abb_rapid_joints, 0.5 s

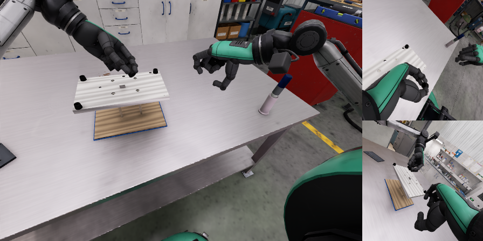R joints -2 66 30 131 87 -61 -5, 455 -265 254, 28 20 -94, 77 54 34, 23, tips 16 21 106, 17 73 107, 6 44 74, -10 40 66, -22 39 60. L joints 89 0 -45 42 91 -101 28, 538 -74 271, -80 -32 -50, -58 60 55, 11, tips 16 -35 123, 24 -61 125, 7 -61 125, -10 -43 56, -21 -42 51. Torso joints 206. Base. Head -24 39. Camera 151 -35 493, 59 -32 -74, -40 -91 7
T_ROB_R: MoveAbsJ [-2.3,66.1,30.3,130.8,87.4,-60.8,-5.4], vmax, fine, tool0;
T_ROB_R: g_MoveTo 22.9;
T_ROB_R: Set_thumb [16.5,20.7,106.3];
T_ROB_R: Set_index [16.6,73.5,107.3];
T_ROB_R: Set_middle [6.1,43.6,74.1];
T_ROB_R: Set_ring [-9.7,40.0,65.9];
T_ROB_R: Set_little [-21.5,39.0,59.6];
T_ROB_L: MoveAbsJ [89.5,0.2,-45.4,41.8,91.5,-100.8,28.0], vmax, fine, tool0;
T_ROB_L: g_MoveTo 10.6;
T_ROB_L: Set_thumb [15.9,-35.5,123.4];
T_ROB_L: Set_index [23.6,-60.8,125.1];
T_ROB_L: Set_middle [6.5,-61.3,124.9];
T_ROB_L: Set_ring [-10.1,-42.7,55.9];
T_ROB_L: Set_little [-21.4,-42.0,50.6];
Set_torso [206.3];
Set_base [0.0,0.0,0.0];
Set_head [-24.3,39.0];

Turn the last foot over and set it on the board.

T_ROB_R: MoveAbsJ [-2.3,66.1,30.2,130.7,87.4,-60.8,-5.5], vmax, fine, tool0;
T_ROB_R: g_MoveTo 23.0;
T_ROB_R: Set_thumb [16.5,21.0,106.3];
T_ROB_R: Set_index [16.5,73.8,107.3];
T_ROB_R: Set_middle [6.2,43.6,74.2];
T_ROB_R: Set_ring [-9.7,40.0,66.0];
T_ROB_R: Set_little [-21.4,39.0,59.7];
T_ROB_L: MoveAbsJ [92.6,-1.7,-54.0,41.9,92.6,-92.2,10.4], vmax, fine, tool0;
T_ROB_L: g_MoveTo 0.0;
T_ROB_L: Set_thumb [16.2,-41.9,121.5];
T_ROB_L: Set_index [23.4,-57.6,124.2];
T_ROB_L: Set_middle [6.3,-58.6,123.4];
T_ROB_L: Set_ring [-10.6,-42.2,56.3];
T_ROB_L: Set_little [-21.0,-41.5,51.0];
